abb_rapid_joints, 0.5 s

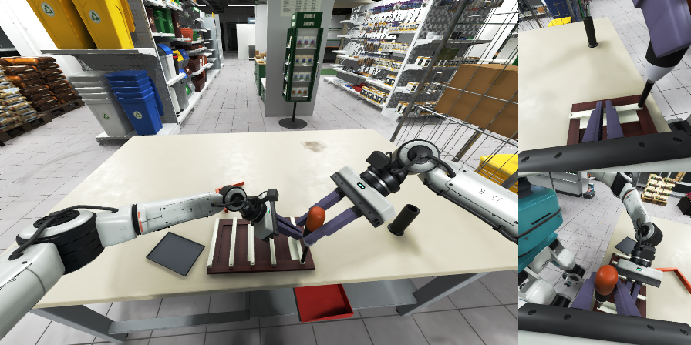R joints 49 60 -45 111 -63 77 -58, 384 -132 183, -14 75 -65, 98 18 0, 35. L joints 69 15 -91 78 -77 39 -44, 466 -151 38, -3 -74 -67, -100 3 0, 8. Torso joints 315. Base. Head -4 38. Camera 155 -6 537, 79 -6 -61, -7 -100 0
T_ROB_R: MoveAbsJ [49.4,60.0,-44.8,110.6,-62.9,77.5,-58.5], vmax, fine, tool0;
T_ROB_R: g_MoveTo 35.5;
T_ROB_L: MoveAbsJ [69.2,14.7,-91.4,78.5,-77.2,39.2,-43.5], vmax, fine, tool0;
T_ROB_L: g_MoveTo 8.0;
Set_torso [315.0];
Set_base [0.0,0.0,0.0];
Set_head [-4.1,37.9];

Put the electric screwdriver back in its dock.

T_ROB_R: MoveAbsJ [49.1,60.2,-44.9,110.7,-63.3,77.3,-58.7], vmax, fine, tool0;
T_ROB_R: g_MoveTo 25.7;
T_ROB_L: MoveAbsJ [69.2,14.6,-91.4,78.3,-77.2,39.2,-43.6], vmax, fine, tool0;
T_ROB_L: g_MoveTo 9.0;
Set_base [0.1,-0.1,0.0];
